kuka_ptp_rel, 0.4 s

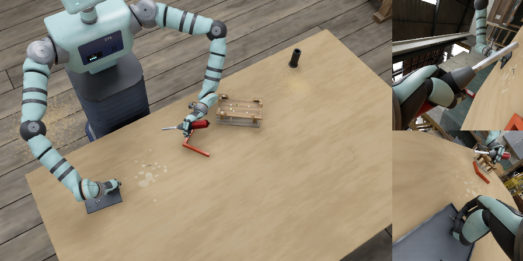R joints 73 47 -87 53 -61 69 66, 565 -220 1, 0 0 -100, -7 100 0, 0, tips 15 35 88, 16 48 90, 6 38 53. L joints 74 66 -105 95 55 51 -20, 543 153 109, 56 -58 -59, -15 63 -76, 0, tips 13 -34 102, 18 -39 103, 5 -34 101. Torso joints 220. Base. Camera 1260 -231 1492, -44 27 -86, 51 86 0

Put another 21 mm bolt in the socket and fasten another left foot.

R: PTP_REL {A1 1.23, A2 2.16, A3 -0.13, A4 3.53, A5 -0.32, A6 -0.45, A7 2.20}
R: SET_thumb({thumb_x -0.1, thumb_y 0.9, thumb_z 0.2})
L: PTP_REL {A1 -0.09, A2 0.18, A3 0.03, A4 0.24, A5 -0.02, A6 0.07, A7 -0.19}
